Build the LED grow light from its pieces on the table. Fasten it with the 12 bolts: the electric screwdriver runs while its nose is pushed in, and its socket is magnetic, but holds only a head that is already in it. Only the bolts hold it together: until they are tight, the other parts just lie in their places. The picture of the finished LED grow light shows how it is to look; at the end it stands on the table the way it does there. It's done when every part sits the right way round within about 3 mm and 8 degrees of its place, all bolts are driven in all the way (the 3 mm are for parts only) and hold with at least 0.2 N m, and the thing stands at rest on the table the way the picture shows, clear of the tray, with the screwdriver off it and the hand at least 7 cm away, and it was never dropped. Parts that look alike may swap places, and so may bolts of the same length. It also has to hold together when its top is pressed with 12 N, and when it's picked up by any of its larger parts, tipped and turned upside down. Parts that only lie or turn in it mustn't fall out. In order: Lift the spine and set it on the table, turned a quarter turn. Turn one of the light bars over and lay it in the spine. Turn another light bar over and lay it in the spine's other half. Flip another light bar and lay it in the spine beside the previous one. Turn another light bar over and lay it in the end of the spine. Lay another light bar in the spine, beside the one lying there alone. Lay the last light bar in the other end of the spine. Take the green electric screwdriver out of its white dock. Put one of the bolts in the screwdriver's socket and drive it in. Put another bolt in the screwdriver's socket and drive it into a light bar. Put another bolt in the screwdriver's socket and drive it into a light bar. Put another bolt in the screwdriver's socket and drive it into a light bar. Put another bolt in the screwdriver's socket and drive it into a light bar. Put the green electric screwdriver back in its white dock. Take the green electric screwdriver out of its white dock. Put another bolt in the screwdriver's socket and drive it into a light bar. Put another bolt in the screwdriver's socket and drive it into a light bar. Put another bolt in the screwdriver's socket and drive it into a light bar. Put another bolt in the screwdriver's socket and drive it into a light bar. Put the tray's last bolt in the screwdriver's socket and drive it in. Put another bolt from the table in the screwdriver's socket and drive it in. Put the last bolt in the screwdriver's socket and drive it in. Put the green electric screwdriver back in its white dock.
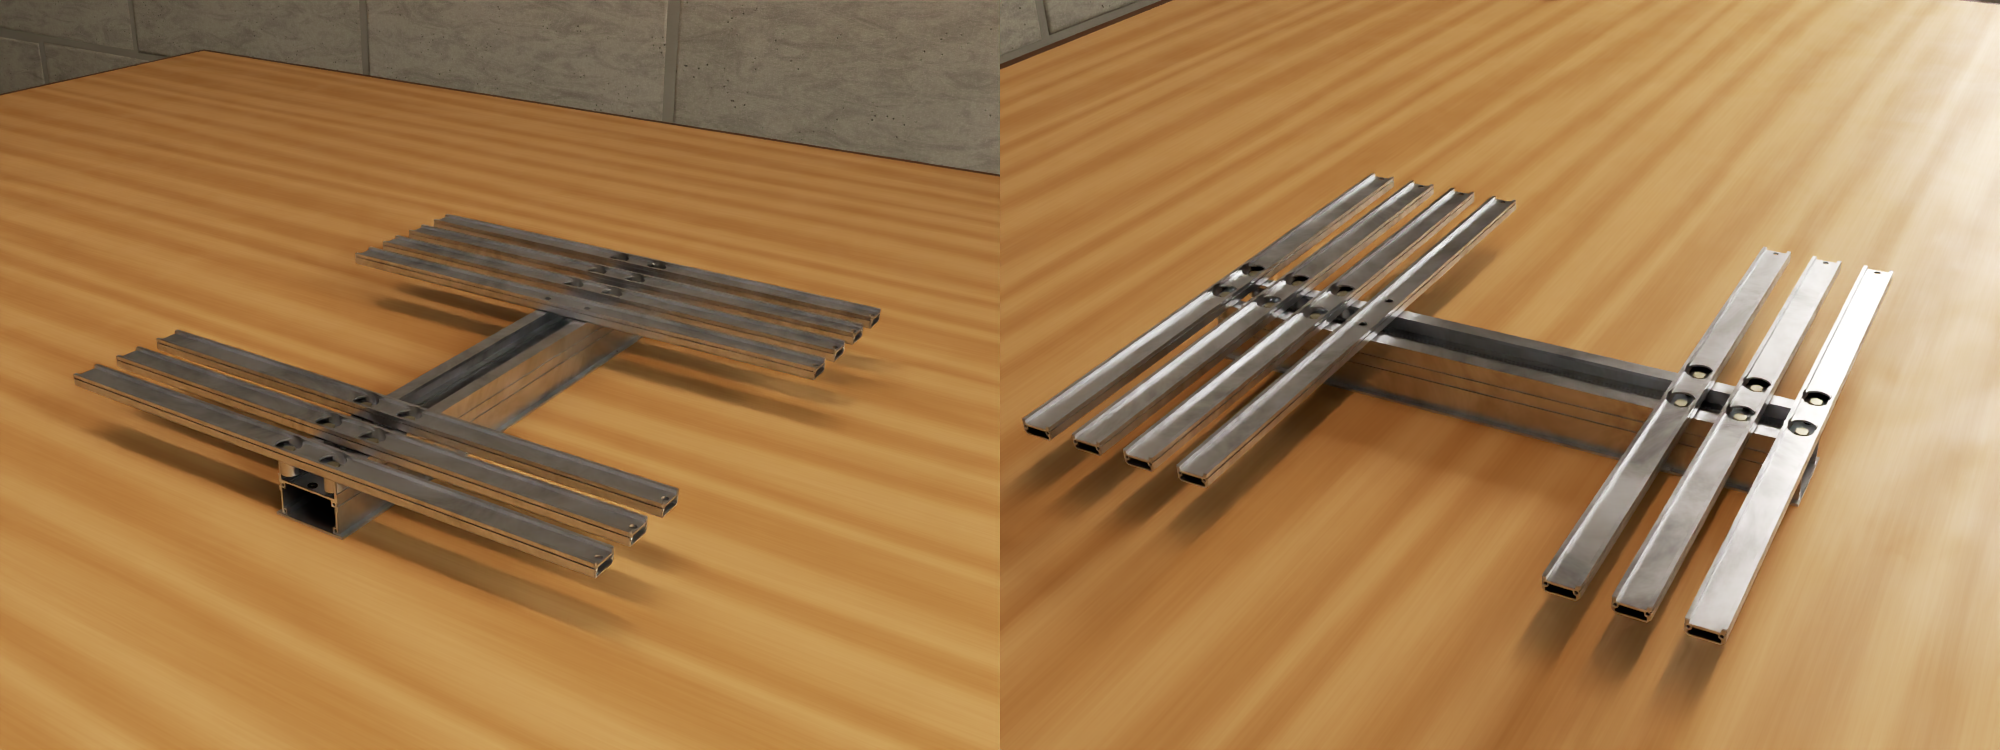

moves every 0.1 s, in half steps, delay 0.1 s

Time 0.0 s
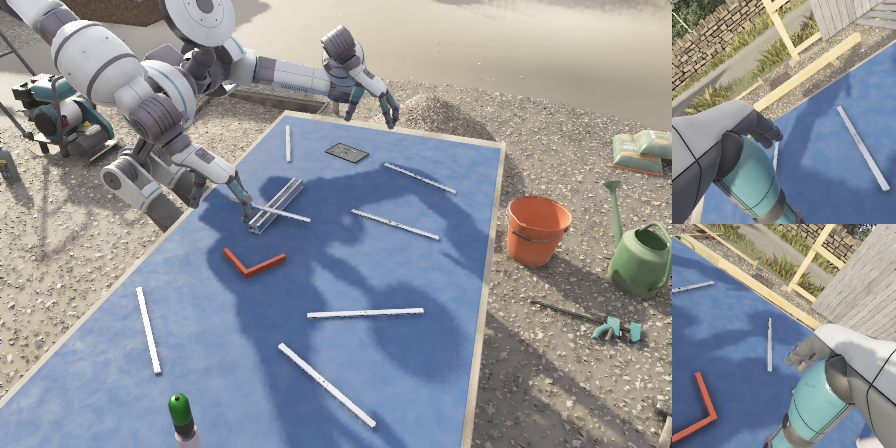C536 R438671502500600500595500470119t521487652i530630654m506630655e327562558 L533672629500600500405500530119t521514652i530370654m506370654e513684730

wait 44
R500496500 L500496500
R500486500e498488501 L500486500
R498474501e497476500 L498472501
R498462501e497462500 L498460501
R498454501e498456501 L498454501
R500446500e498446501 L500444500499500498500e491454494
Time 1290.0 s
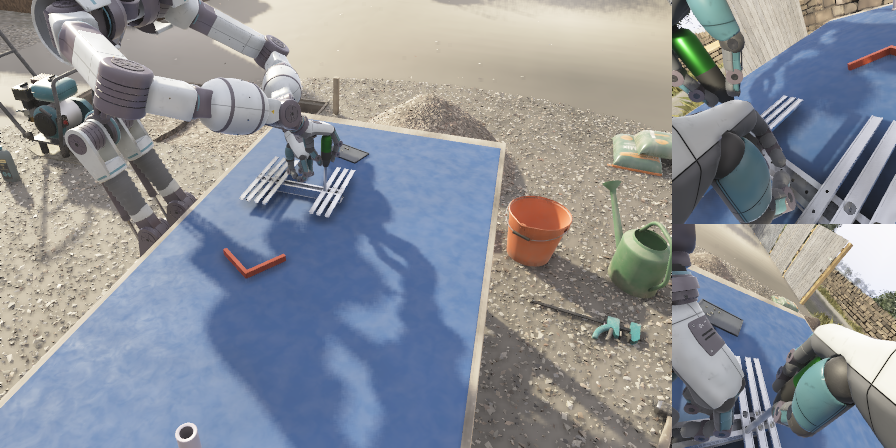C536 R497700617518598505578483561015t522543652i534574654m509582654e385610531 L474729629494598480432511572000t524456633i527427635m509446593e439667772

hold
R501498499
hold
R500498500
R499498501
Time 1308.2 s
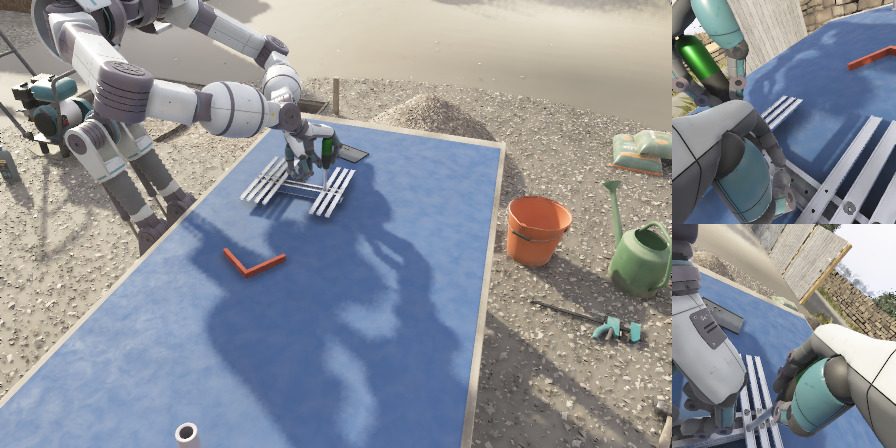C536 R497702617518598505577482561016t522542652i534573654m509583654e385612531 L474728629494598480432511572000t524456633i527427635m509446593e439667772

hold
Rt501500500i500501500m500501500
Rt500499500i500502500m500501500
Rt500494500i500507500m500504500
Rt499492500i500509500m500505499
hold
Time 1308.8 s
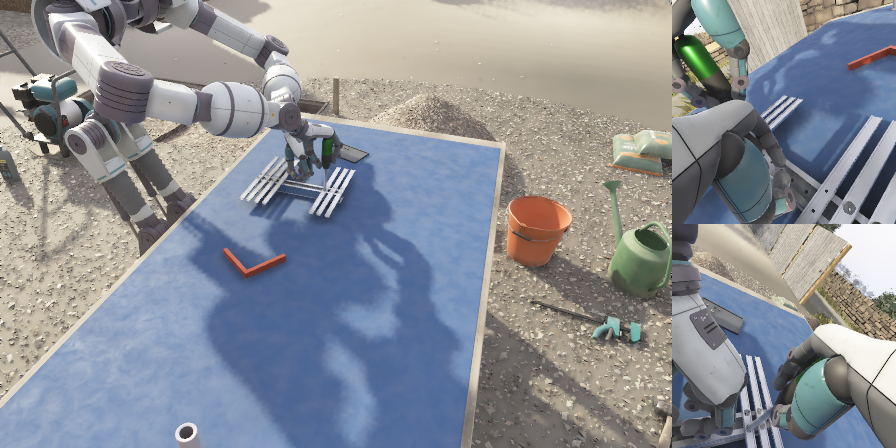C536 R497703617519598505577482561029t522535652i534581654m509589654e385612531 L474728629494598480432511572000t524456633i527427635m509446593e439667772

Rt500497501m500503500
Ri500501501
Rm500500501
Rm500499500
Rm500498500
R500510497m500498500
R501510496
R503510494m500499500
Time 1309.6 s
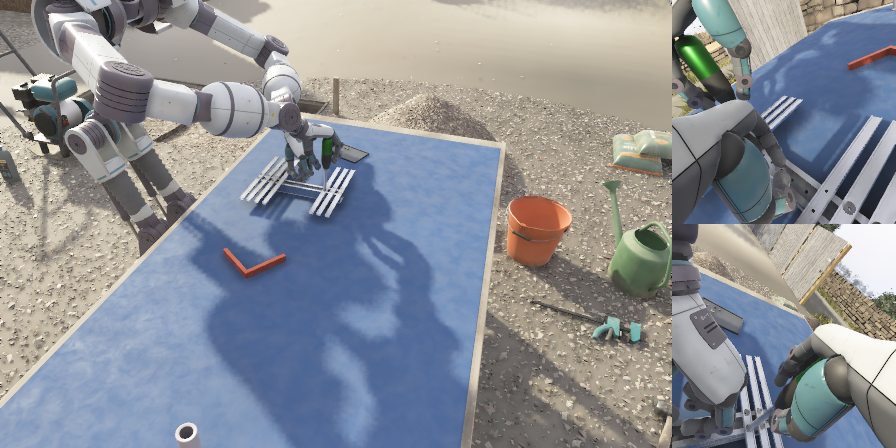C536 R497703616519598505577482561034t522532653i534584655m509589654e384612531 L474728629494598480432511572000t524456633i527427635m509446593e439667772

R503510494
R504510493
hold
R504510496
R504510496
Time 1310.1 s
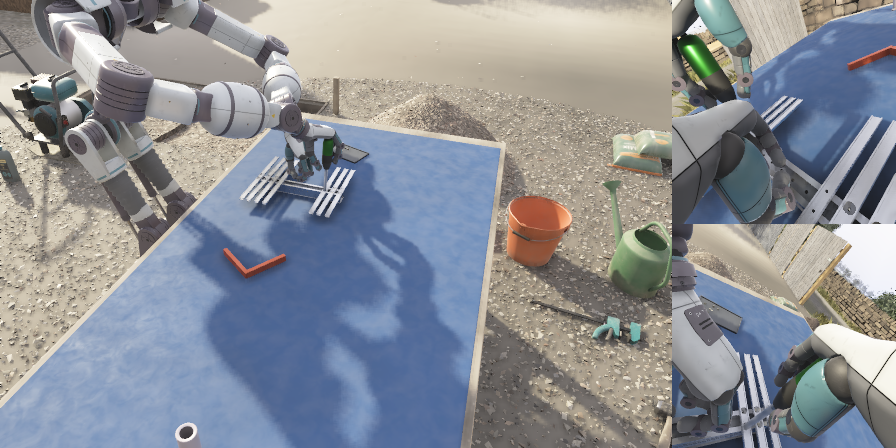C536 R498703615518598506577482561034t522532653i534584655m509589654e385612531 L474728629494598480432511572000t524456633i527427635m509446593e439667772

hold
Rt500501500i500498500
Rt500504500i500494500
Rt500505500i500494500
Rt500505500i500494500
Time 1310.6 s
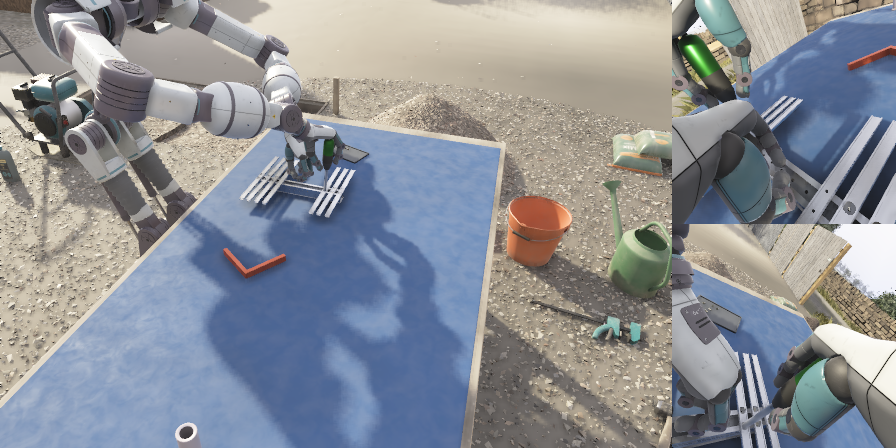C536 R498702615518598506578482561029t522536653i534580655m509589654e385611531 L474728629494598480432511572000t524456633i527427635m509446593e439667772

Rt500502500i499497499
Rt501511497i498492498m500494499
Rt502524491i498486495m500487496
Rt504534486i497480493m499484494
Ri497481493m499488496
Rt503533487i497481493m499487496
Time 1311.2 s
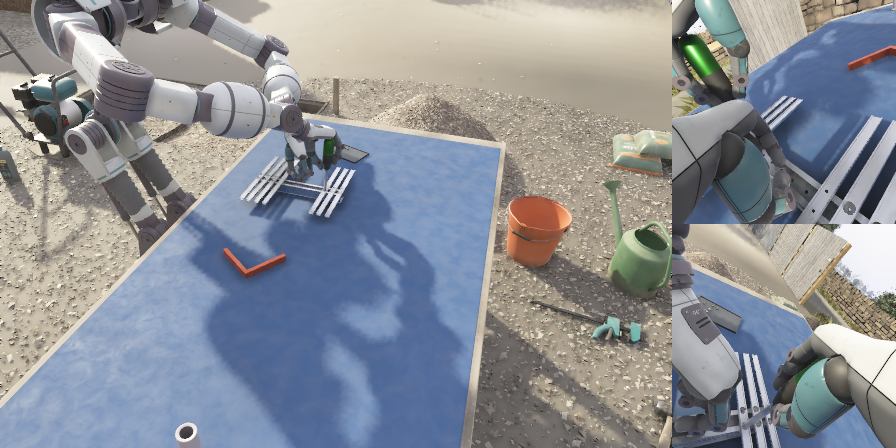C536 R498703615518598506578482561020t522540653i534577655m509584653e385611531 L474728629494598480432511572000t524456633i527427635m509446593e439667772

Rt503532488m500488496
Rt503530488i497483494
Rt503528490i496485495m500490497
Rt502525491i496486496m499491497
Rt502524491i497487495m499492497
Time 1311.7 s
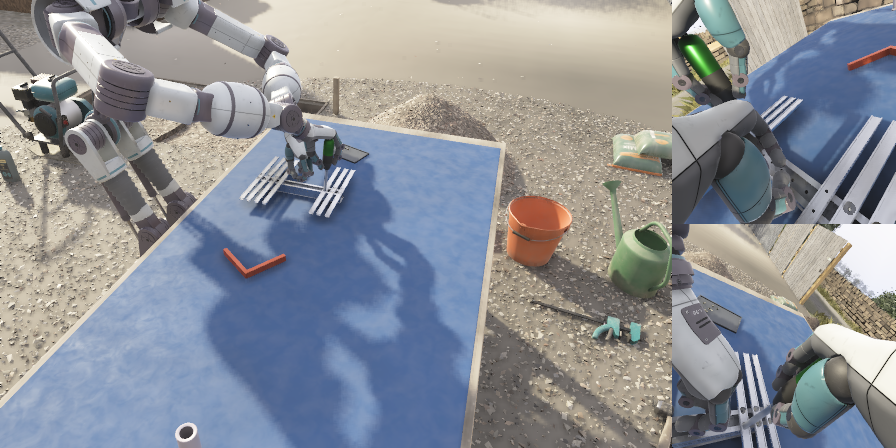C536 R498703615518598506578482561020t522540653i534576655m508584654e385611531 L474728629494598480432511572000t524456633i527427635m509446593e439667772

Rt502522492i498487495
Rt502521493i498488496m500493498
Rt502522493
Rt502523492i497488496
hold
Rt502522493
hold
hold
hold
hold
hold
hold
hold
Rt502521493
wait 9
Rt501521493
hold
hold
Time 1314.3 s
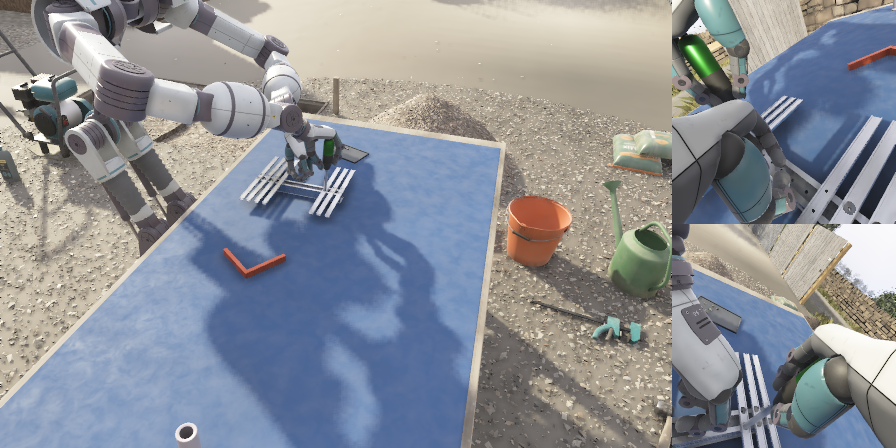C536 R498703615518598506578482560020t522540653i534576655m508584654e385611531 L474728629494598480432511572000t524456633i527427635m509446593e439667772

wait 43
Ri497487496
hold
hold
hold
hold
Rm501494498
hold
hold
hold
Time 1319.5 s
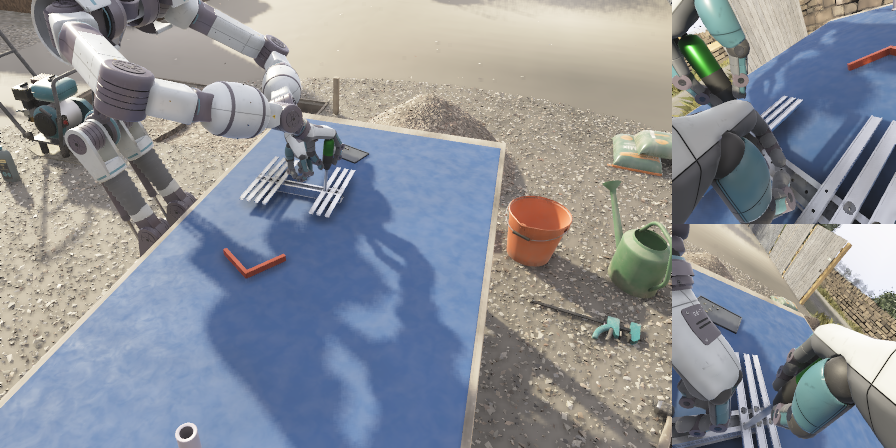C536 R498703615518598506578482560020t521540653i534576655m509584654e385611531 L474728629494598480432511572000t524456633i527427635m509446593e439667772

Ri498488496
hold
hold
Rt501520493
hold
hold
Rt502521493
Ri497487496
Rm499493498
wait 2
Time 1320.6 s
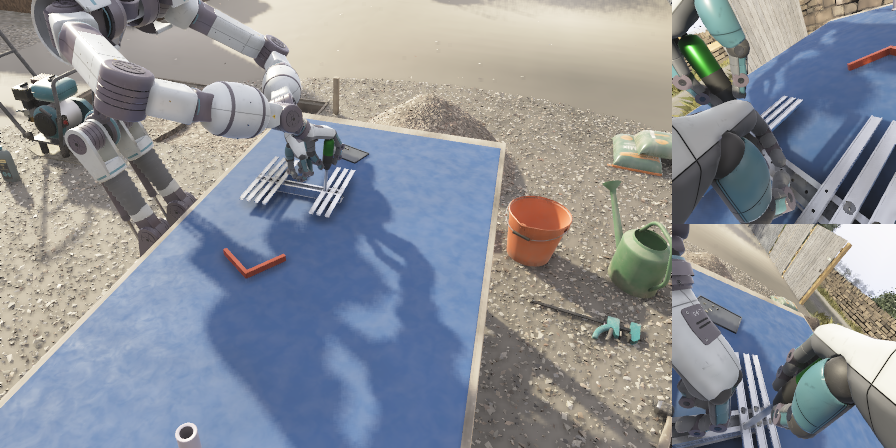C536 R498703615518598506578482560020t521540653i534576655m508584654e385611531 L474728629494598480432511572000t524456633i527427635m509446593e439667772

hold
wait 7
L500502494
R500508497 L498506487
R500506497e501496501 L494508477
R501504499 L494510472
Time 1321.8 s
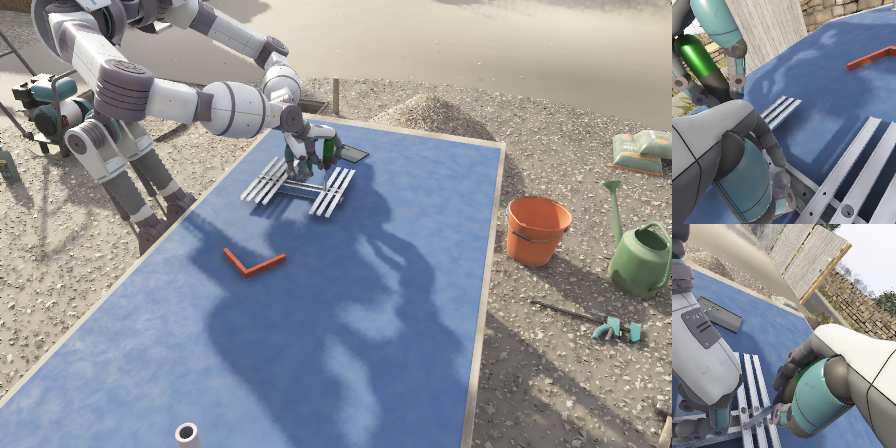C536 R498702615518598506578482561020t521540653i534576655m508584654e385611531 L473729626494598480432511572000t524456633i527427635m509446593e439668770

R501504499 L495508473
R501506499m500494498 L494512480
R501502499t502520493 L495510487
R501500499 L499512496
L503510500
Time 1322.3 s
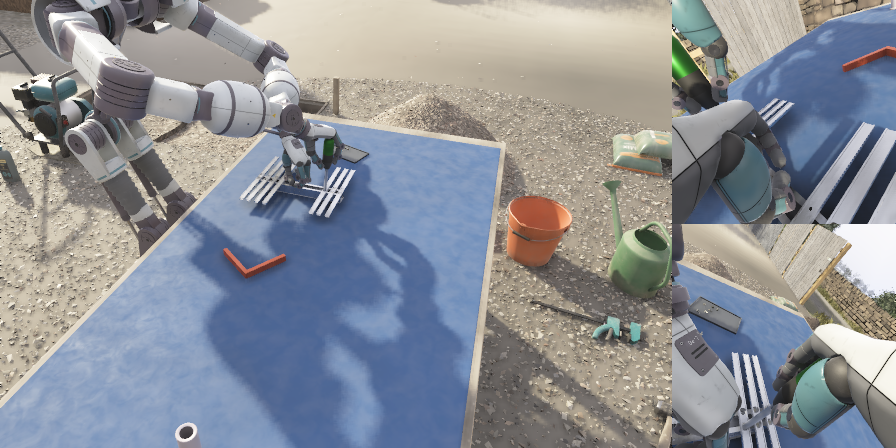C536 R498702615518598506578482560020t521540653i534576655m508584654e385610531 L472731622494598480432511572000t524456633i527427635m509446593e439671766

R501502499 L500510500
R500500500t502521493 L500506500
L500506500
R501500499i498487495 L500508500
Lt500501501
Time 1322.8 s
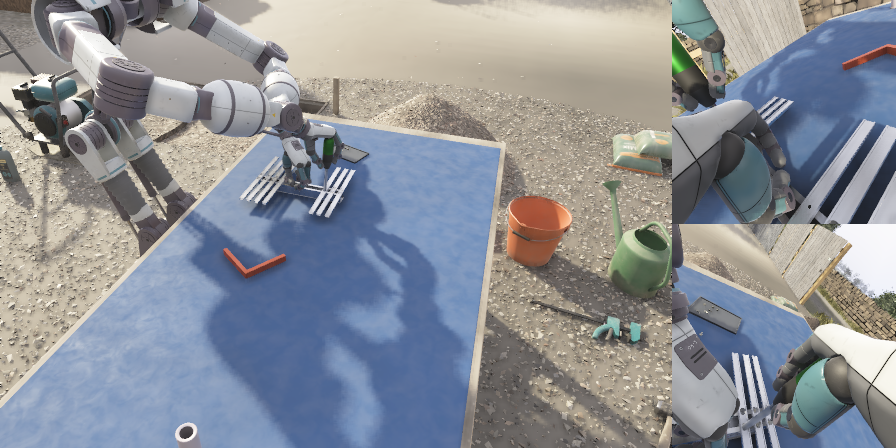C536 R498702615518598506578482561020t521540653i534576655m508584654e385610531 L472733622494598480432511572000t524455632i527427635m509446593e439671766

R501498499
Lt501501502
R501496499m500493498
R501492499t502522493 Lt501501503
R501490499
R500486500
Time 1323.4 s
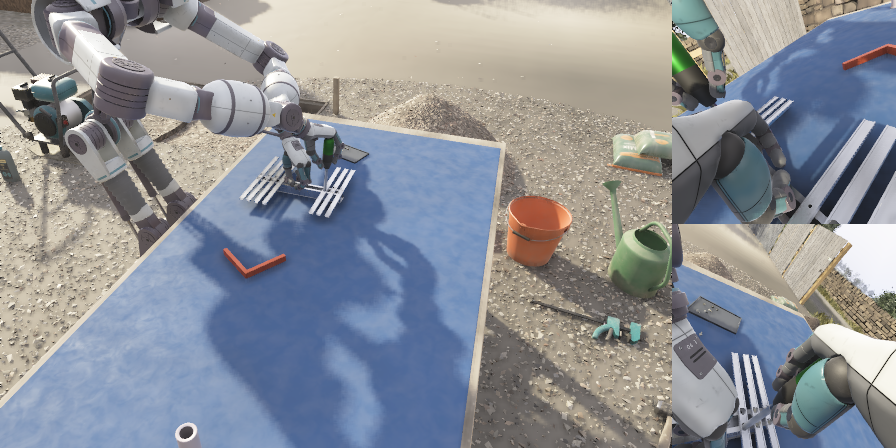C536 R498701615518598506578482561020t521540653i535576655m509584654e385610531 L472732622494598480432511572000t524455633i527427635m509446593e439671766

R500484500t502521493 L500506500t500502502
R500482500 L499502499
R501472499 L499496499
R500462500 L500492500
R499448501500498500500e496466496 L500488503t500502501
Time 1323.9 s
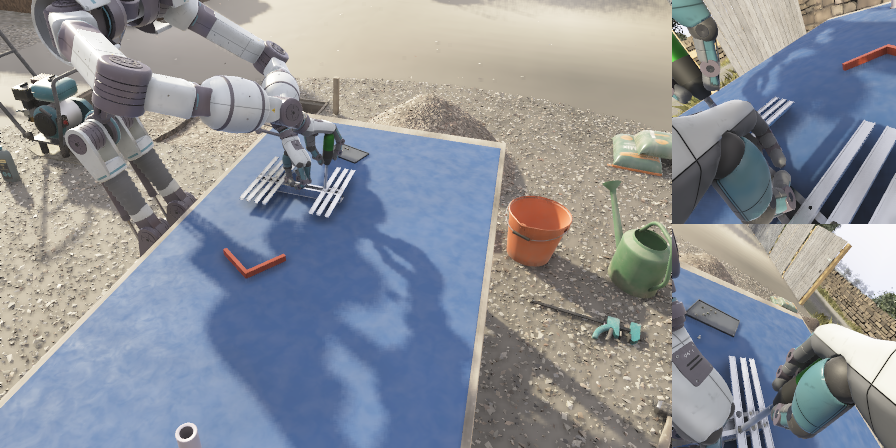C536 R498696615518598505578482561020t521540653i534576655m509584654e384607530 L472732622494598480432510572000t524456634i527427635m509446593e439671766

R497438506500496500500 L500486506t500500499
R496422510499490499500i497488496 L502480510
R495412514499486499500 L506472517500498500500t500499499
R492404520497480497500e493458499 L509468525501492501500e505480521
R491402524497476497500 L511470532503486503500t500501499i500499500
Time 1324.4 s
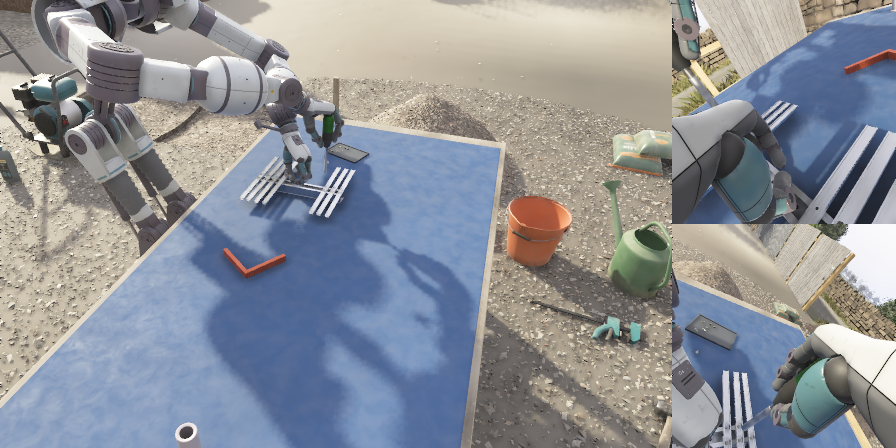C536 R497676617519598506571482568020t521540653i534576655m509584654e382597529 L473726625494598480430510571000t524456634i527427635m509446593e440668769

R492406526497476497500 L515476542504474501500
R493422521497480500500e503482503 L518486551506462503500
R496442516499486501500 L518498556509450503500
R499460510500490500500 L522504560510442504500e483520503
R499480504500494500500 L525510563511436503500
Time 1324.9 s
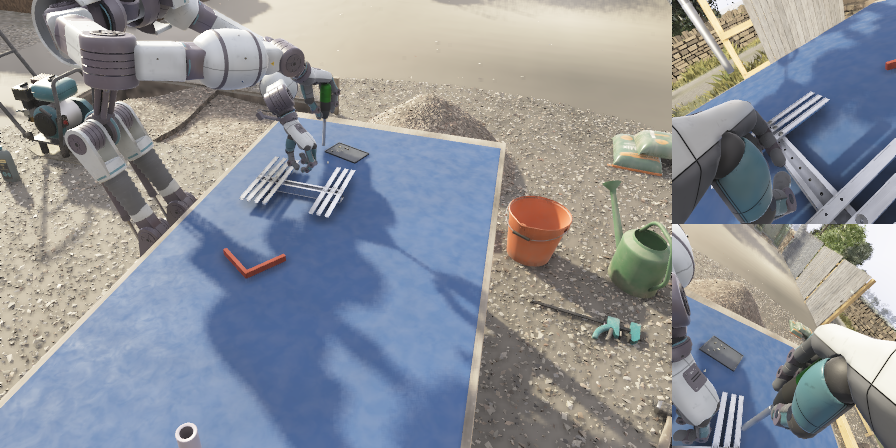C536 R495658622519598507559483579020t521540653i534576655m509584654e382593529 L478723639498599484410505543001t524457633i527427635m509446593e436671774

L524512565513436504500
Rt503520493 L523514566513436504500e491524480
L525510563514436503500
L525510563514434503500
L524512565513434504500e496520466
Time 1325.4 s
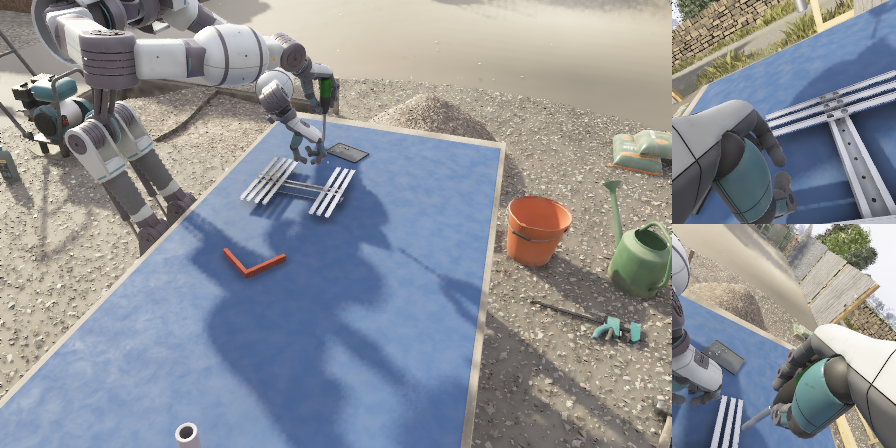C536 R496657622520598507558483579020t521540653i534576655m509584654e382592529 L484725654501600491400500494001t524457633i527427635m509446593e433677770

Rt502521493 L524512565513436504500
L528510566511436503500
L525512566510436501500
L525512563507436501500e497518472
L521508556507444501500e504506479
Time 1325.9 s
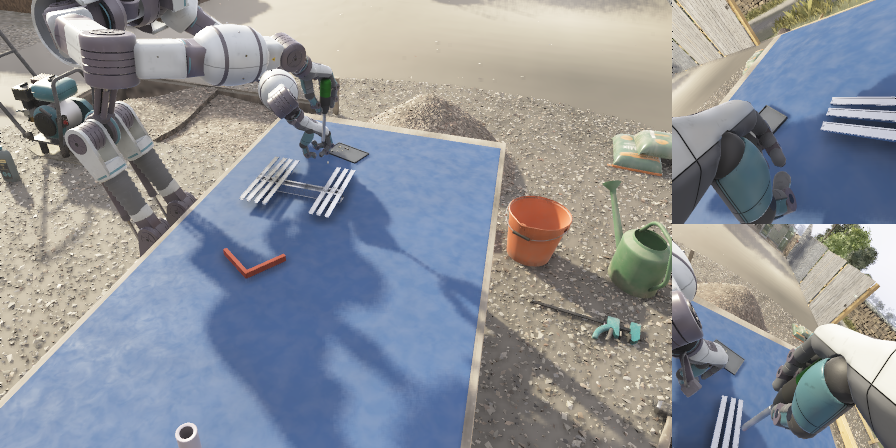C536 R495657622519598507559483579020t521540653i534576655m509584654e382592529 L491728672500600499422499438001t524457633i527427635m509446593e431682764

L518506545506454500500e530470492
L516508541506458500500e558426506
L522508549503452500500e577394513
L525508560503442500500e571390510
L528508569501436501500e557408504
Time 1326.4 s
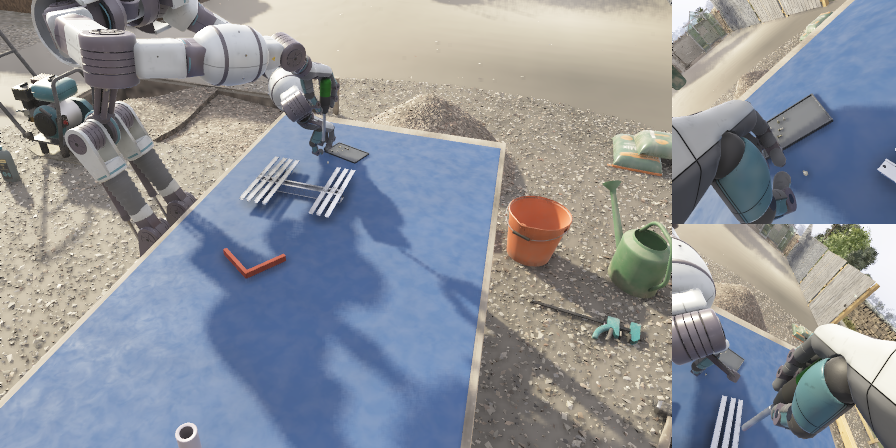C536 R495657622519598507559483579020t521540653i534576655m509584654e382592529 L495730683501600501450502413001t524457633i527427635m509446593e444665766

L528508572503434503500e540428502
L526510572503434503500e527448501
L525508569501436501500e518462501
L524506562501442501500e511474503
L519508552501452501500e507486501
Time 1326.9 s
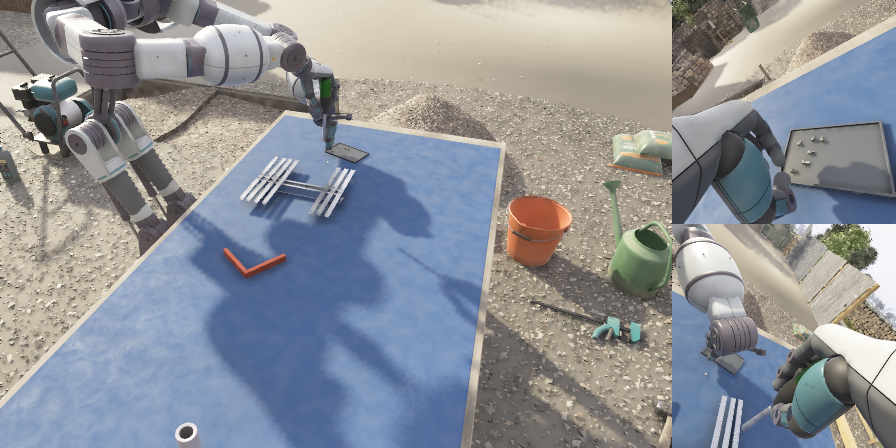C536 R495657622519598507559483579020t521540653i534576655m509584654e382592529 L502733702500600503509503400001t524457633i527427635m509446593e450652767

L515504536501466501500
Rt503520493 L509504522501478501500e503494500
L503502511501488501500
L501500504
Rt503521493
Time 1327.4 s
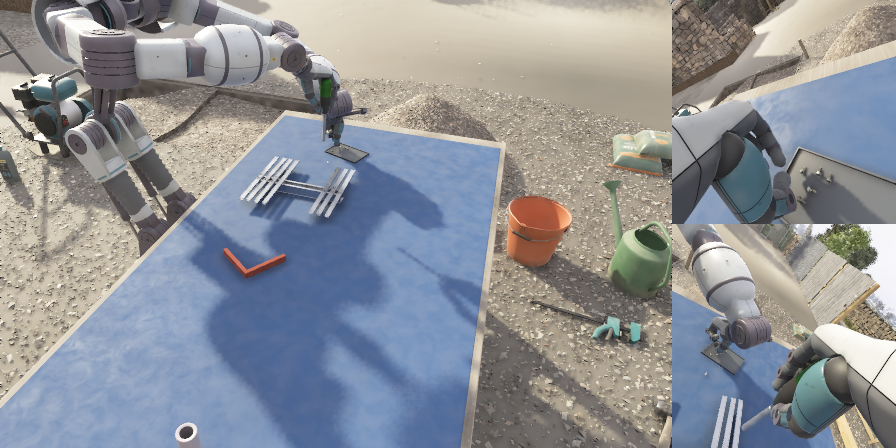C536 R496657622519598507559483579020t521540653i534576655m509584654e382592529 L505733708499600504527504404001t524457633i527427635m509446593e451651767

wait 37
Rt502520493
hold
hold
hold
hold
Rt503521493
hold
hold
hold
hold
hold
hold
hold
hold
hold
Rt503520493
hold
hold
hold
hold
Rt502521493
hold
hold
hold
hold
Rt503520493
hold
hold
hold
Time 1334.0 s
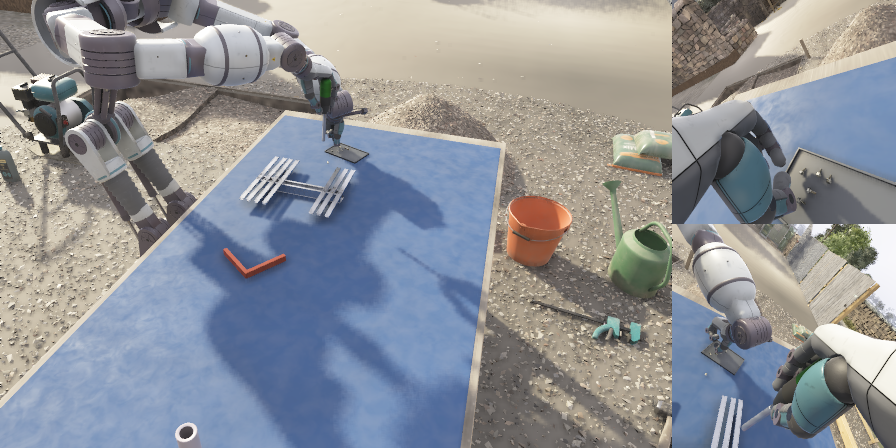C536 R495657622519598507559483579020t521540653i534576655m509584654e382592529 L505733708499600504527504404001t524457633i527427635m509446593e451651767

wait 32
Rt502520493
hold
hold
hold
hold
hold
hold
hold
hold
hold
hold
hold
hold
hold
hold
hold
hold
hold
hold
hold
hold
hold
hold
hold
hold
Rm500492497
hold
hold
Ri498487495
hold
Rt503521493
hold
Rt503522493
L500496500
L500492500
L501478501499504499500e504484510
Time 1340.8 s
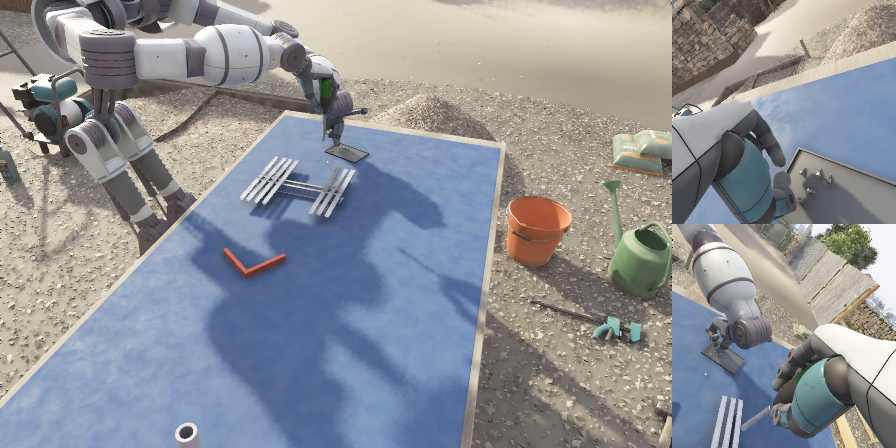C536 R496657622519598507559483579020t521540653i535575654m509584654e382592529 L505733708499600504527504404001t524457633i527427635m509446593e451651767

L503464503494510500500
Rt503521493 L506444506492520503500
L506432508487532504500
R499498501 L509418511485544505500e496442559
L513408515480552506500
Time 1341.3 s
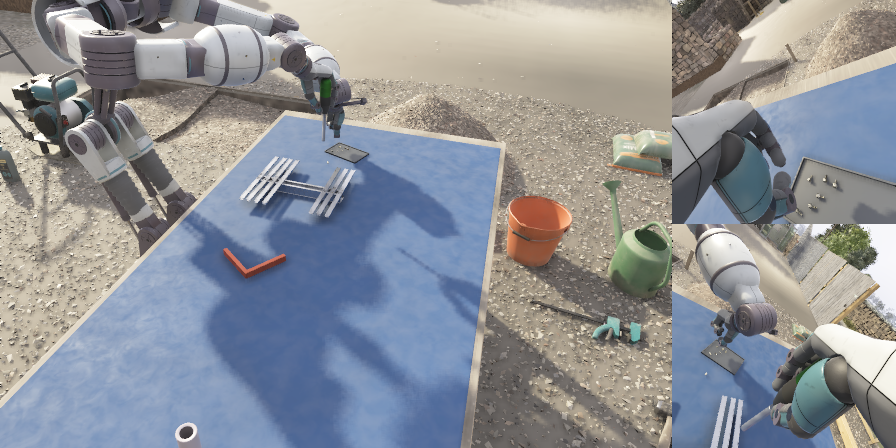C536 R496657622519598507559483579020t521540653i535575654m509584654e382593529 L506719709497600496505496400001t524457633i527427635m509446593e451641777

L514408517479556507500
L514416517478558509500
L514432514476560508500t500499500i500501500e475450570
L517444514477560506500t500497499i500503499m500500498
L514466514477560506500t501494498i501505498m500501496
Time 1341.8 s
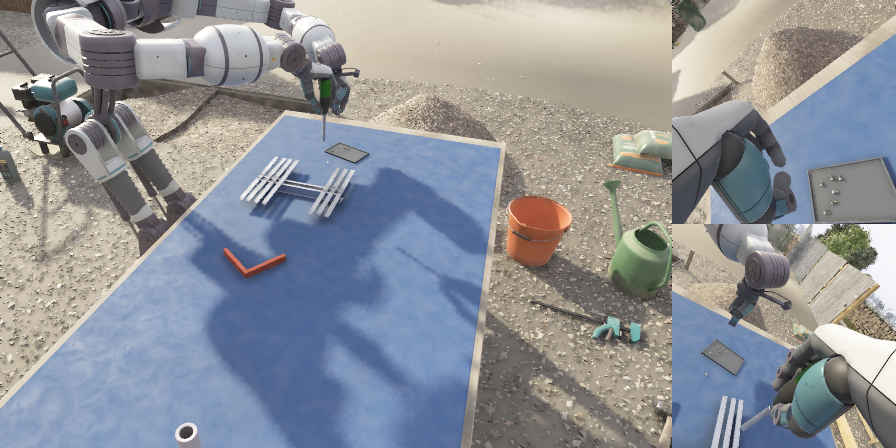C536 R495657622519598507559483579020t521540653i535575654m509584654e382593529 L509700711486598483461479410000t524457633i527427635m509446593e445628794

L516480512479560505500t501494498i501505498
L513494512482560502500t500501501i500498501m500500502
L513498512486560497500e470486543
L513502512490560493500t499504502
L513504510494560486500
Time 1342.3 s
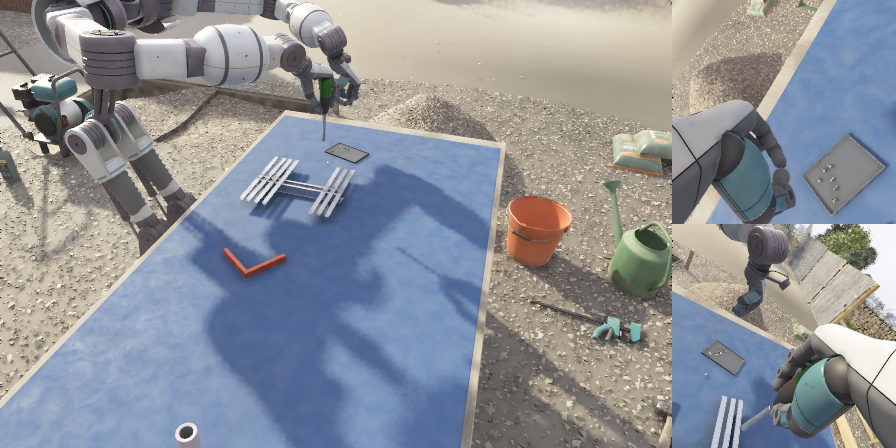C536 R495657623519598507558483579020t521540653i535575654m509584654e382593529 L512696714473595481422467446000t525455633i527428635m509446592e438624805

L511514508497560483500
Rt503522493 L509522508500560480500
L509536508500560477500e470500532
L507550510500560477500
L507560510500558477500
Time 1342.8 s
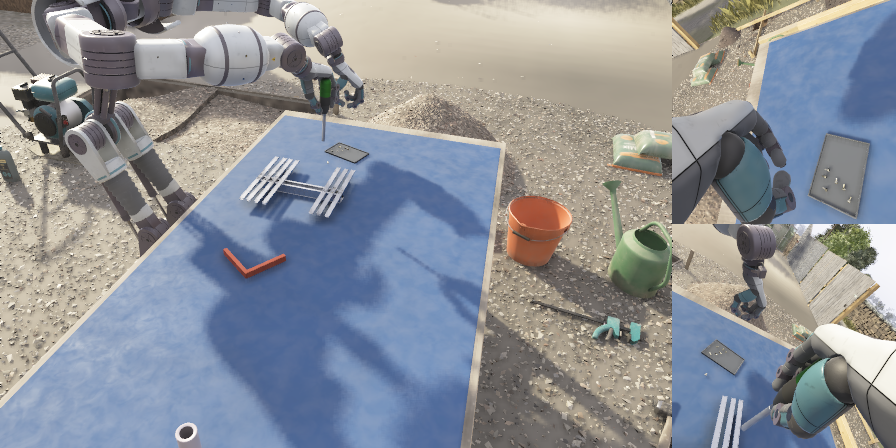C536 R495657622519598507558483579020t521540653i535575654m509584654e382592529 L515701717481598494402481495000t524456633i527428635m509446593e431624813

L509568511498558479500
Rt503521493 L507564510500554480500
L507556510500546483500
L503544508498534487500e489502509
L503532506498524490500
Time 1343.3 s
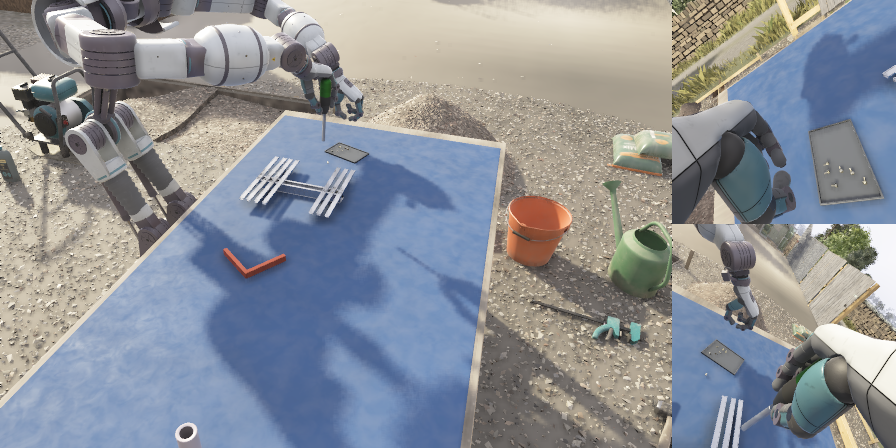C536 R496657622519598507559483579020t522540653i535575654m509584654e382592529 L518716719496600500408497540000t524456633i527428635m509446593e427627816

L502518504500514494500
L499510501499506499500
hold
hold
hold
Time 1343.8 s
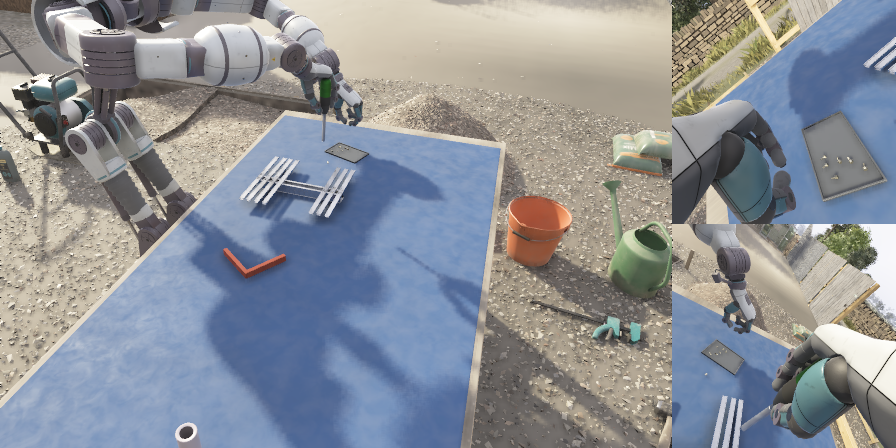C536 R495657622519598507559483579020t522540653i535575654m509584654e382592529 L518719720500600500412500548000t524456633i527428635m509446593e426627817

hold
hold
hold
hold
L500500500
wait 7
Rt504522493
hold
hold
Rt503521493
hold
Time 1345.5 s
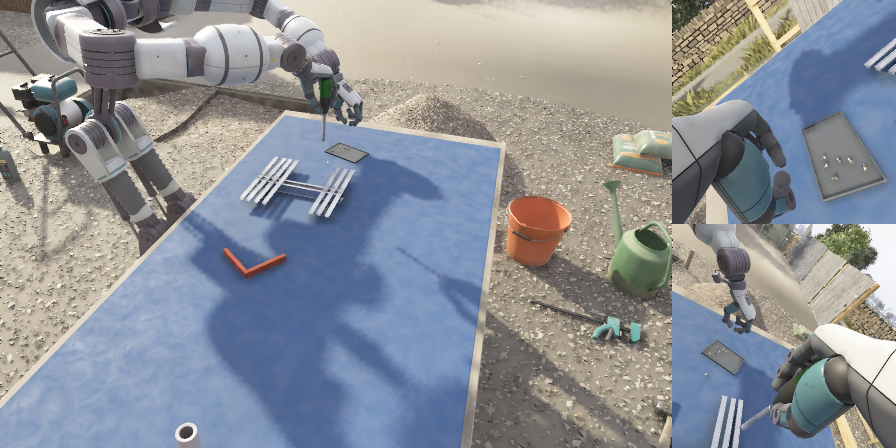C536 R495657622519598507559483579020t522540653i535576655m509584654e382592529 L518719720500600500412500548000t524456633i527428635m509446593e426627817

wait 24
Ri497487496
hold
hold
hold
hold
Rt502520493m500493497
Ri497488495
hold
hold
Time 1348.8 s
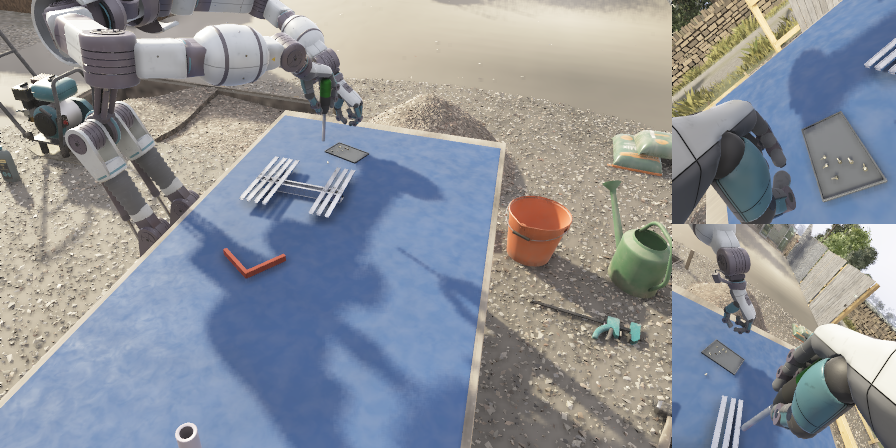C536 R495657622519598507559483579020t521540653i534576654m509584654e382592529 L518719720500600500412500548000t524456633i527428635m509446593e426627817

Rt503522492i497487495m500492497
Rt503523492i497486495m500491497
Rt503524492
B500498500
B500493500
B500486500
B501480500
Rt503523492i498486495 B501475499
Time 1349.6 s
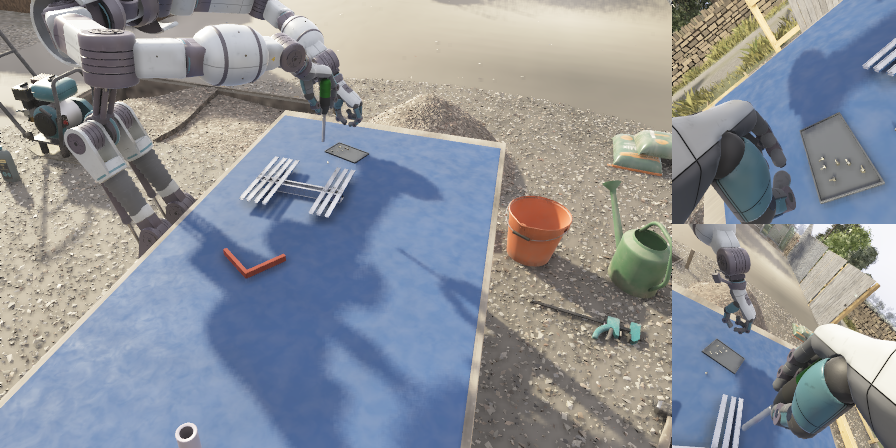C536 R495657620519598507559483579020t521540653i533576654m509584654e381592525 L517719717499600499412500548000t524456633i527428635m509446593e425627812

B501471499
B501467499
B501465500
B501463500
B501462499
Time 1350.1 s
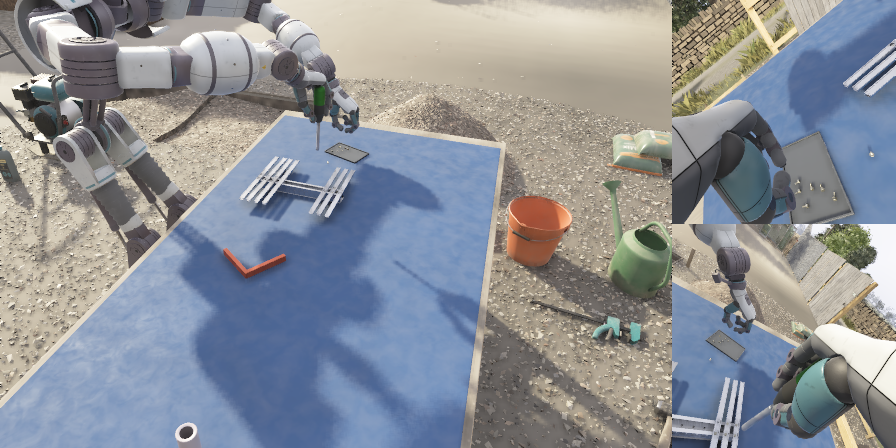C536 R490657604519598507559483579020t521540653i534576654m509584654e376592509 L513719701500600500412500548000t524456633i527428635m509446593e421627796

B501461499
B501462499
B501464500
B501467500
B501471500
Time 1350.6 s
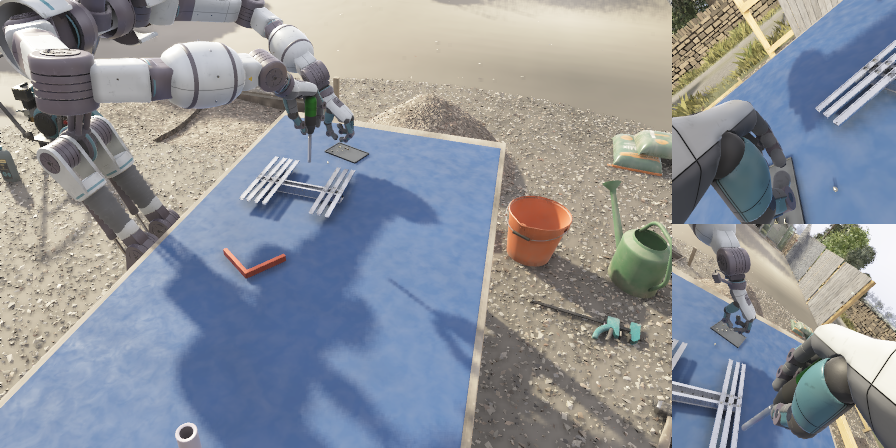C536 R485657584519598507559482579020t521540653i534576654m509584654e371592491 L508719682500600500412500548000t524456633i527428635m509446593e416627778

B501475499
B501480499
B501485500
B500491500
hold
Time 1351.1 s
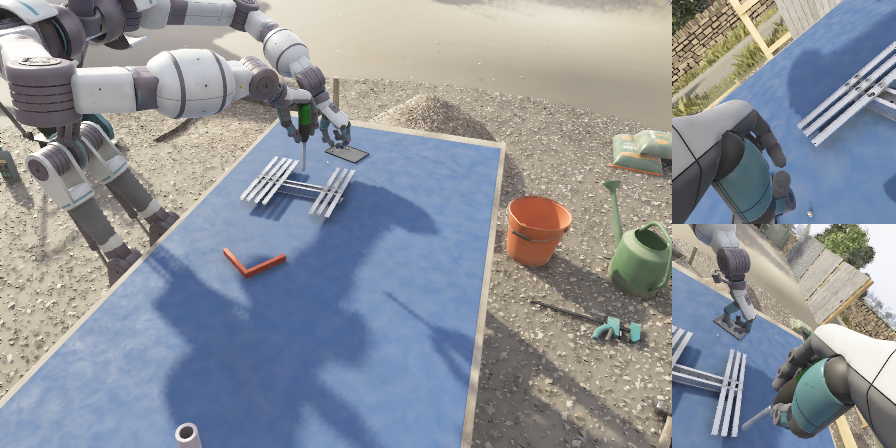C536 R482657574520598507559482579020t521540653i534576654m509584654e368592481 L505719671500600500412500548000t524456633i527428635m509446593e414627769

hold
hold
hold
Rt504522492
hold
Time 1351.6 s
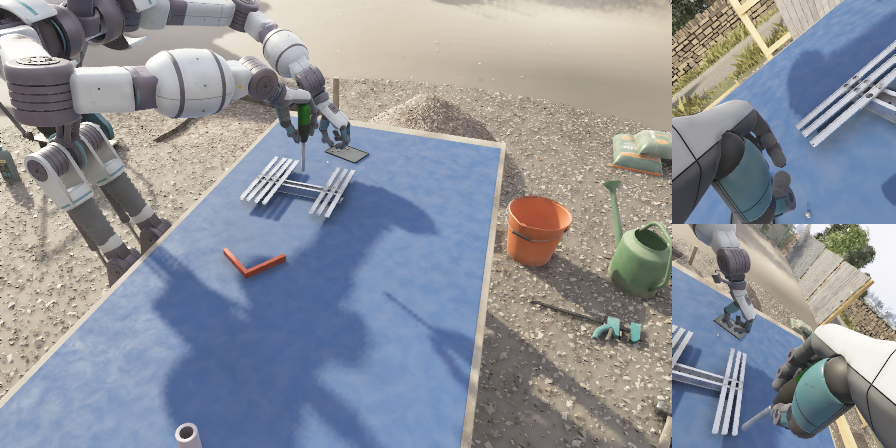C536 R482657574519598507559483579020t522540653i534576654m509584654e368592481 L505719671500600500412500548000t524456633i527428635m509446593e414627769

hold
Rt503523492
hold
hold
hold
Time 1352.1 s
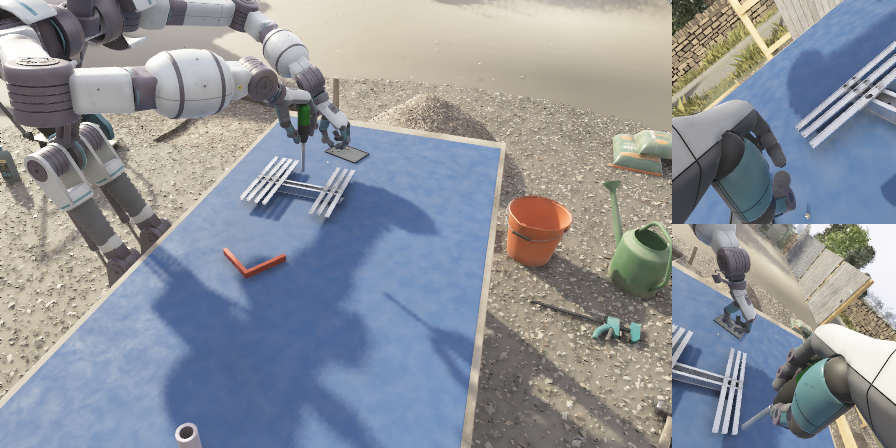C536 R482657574519598507559483579020t522540653i534576654m509584654e368592481 L505719671500600500412500548000t524456633i527428635m509446593e414627769

hold
hold
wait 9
R498498496
R497498489500502500500
R495498476500506500500
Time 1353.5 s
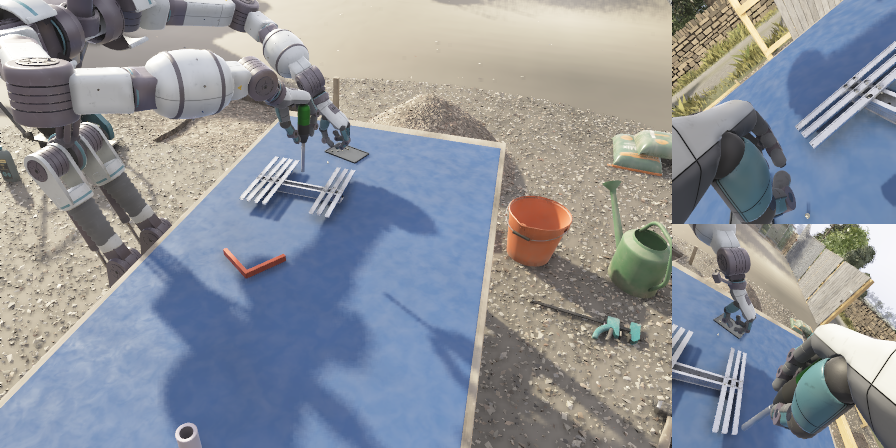C536 R482657573519598507559483579020t522540653i534576654m509584654e367592481 L505719671500600500412500548000t524456633i527428635m509446593e414627769

R490496458500512500500
R486496437500516500500e455490474
R479496417500522500500
R476496403500524500500e433490466
R475498396500526500500
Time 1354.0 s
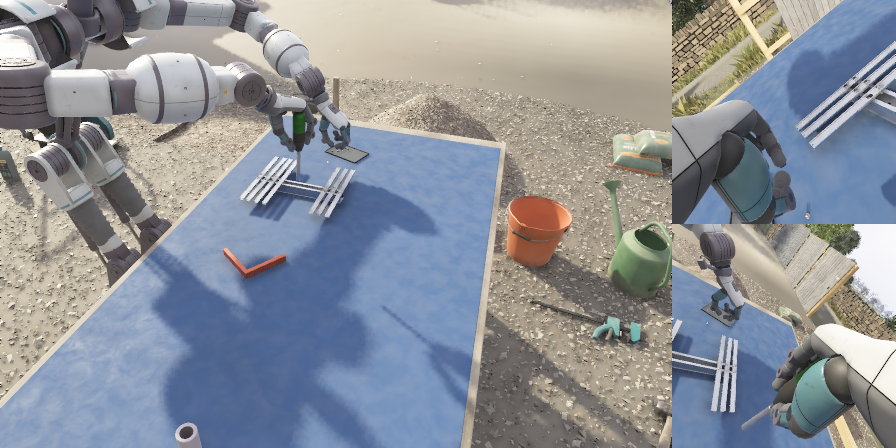C536 R478657556520598504571483569019t522540653i534576654m509584654e356591474 L505719671500600500412500548000t524456633i527428635m509446593e414627768

R476498395500526500500e430492469
R475502396500528500500
R476498397500528500500
R477494396500528500500e436500478
R476498395499526501500
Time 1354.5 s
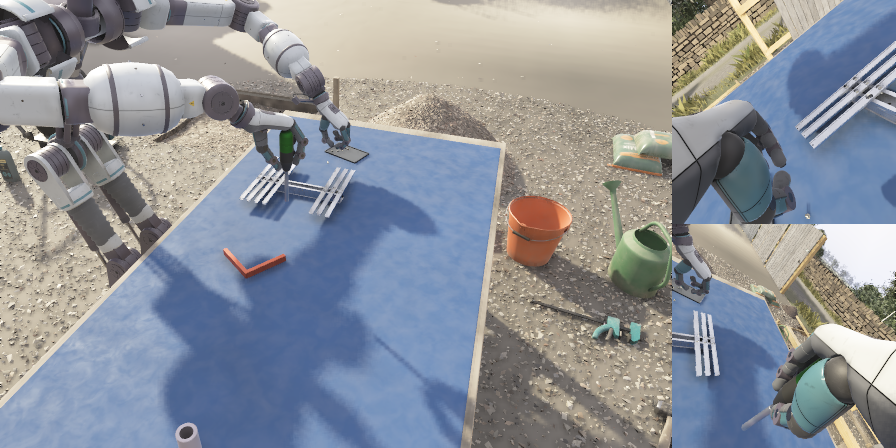C536 R471657527520598499586482548019t522540653i534576654m509584654e338591467 L505719671500600500412500548000t524456633i527428635m509446593e414627769

R476500395497526500500
R477496396497528500500e442502486
R477498396500528500500
R477496396500528500500
R475504396499528501500e452506490
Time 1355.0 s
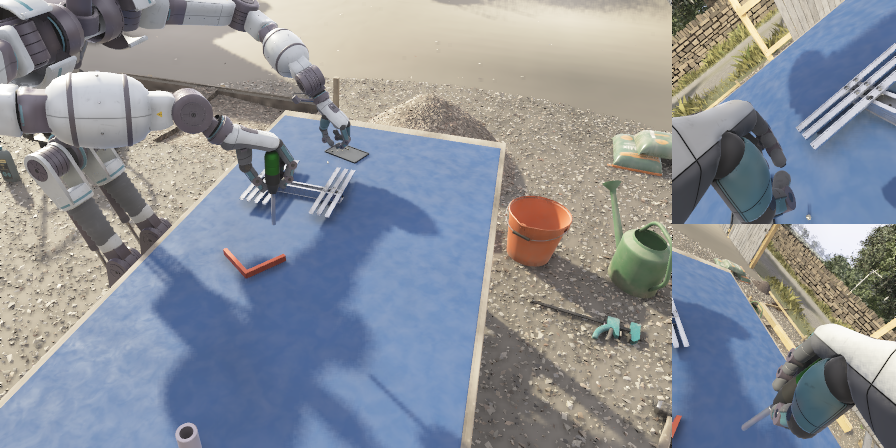C536 R465658500519598494595483526019t522540653i534576654m509584654e323593464 L505719671499600500412500548000t524456633i527428635m509446593e414626768

R477498396497526500500
R477494396499526499500
R477494396500528500500e460504495
R476498395499528501500
R477500396499528501500
